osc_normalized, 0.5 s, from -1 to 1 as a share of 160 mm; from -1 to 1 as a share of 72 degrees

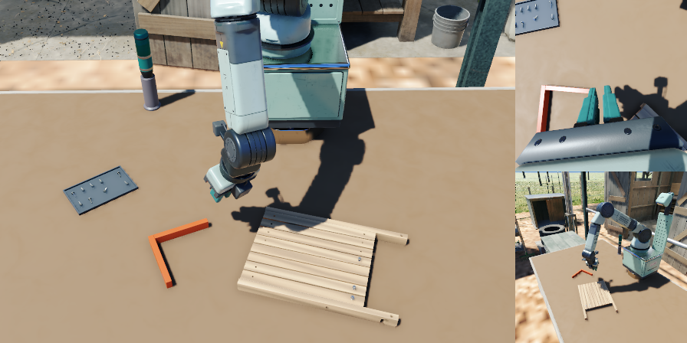R 366 -165 94, -38 -29 -88, -61 80 0, 13. Camera 1209 -91 915, -74 0 -67, 1 100 0

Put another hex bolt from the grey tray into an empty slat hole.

[-0.236, -0.602, -0.031, -0.133, 0.177, 0.004, 0.72]
